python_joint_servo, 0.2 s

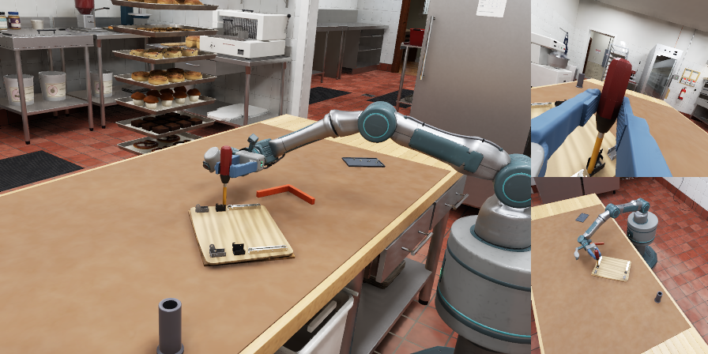R joints -16 69 51 99 83 59, 717 449 140, -11 99 7, 99 11 0, 30. Torso joints 6. Base. Camera -103 1409 609, 53 -77 -36, -81 -59 7
arm.servo_j([-0.279, 1.207, 0.888, 1.720, 1.455, 1.027])
arm.gripper.move(0.030)
torso.move(0.006)
base.move(0.000, 0.000, 0.000)

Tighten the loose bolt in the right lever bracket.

arm.servo_j([-0.280, 1.209, 0.892, 1.719, 1.453, 1.029])
arm.gripper.move(0.000)
